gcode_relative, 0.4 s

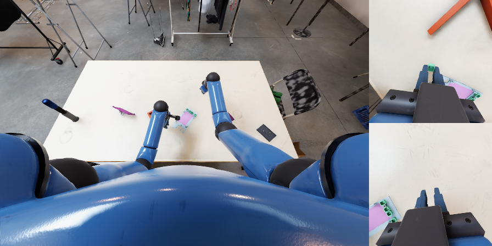R 718 -151 110, 41 4 -91, 54 -81 21, 21. L 463 128 48, 0 1 -100, 94 -33 -1, 16. Base. Head 0 63. Camera 93 0 821, 45 0 -89, 0 -100 0

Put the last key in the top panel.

T2 G91 G1 X32.9 Y-63.8 Z-4.5 A0.1 B-0.1 C-10.9 S0.3
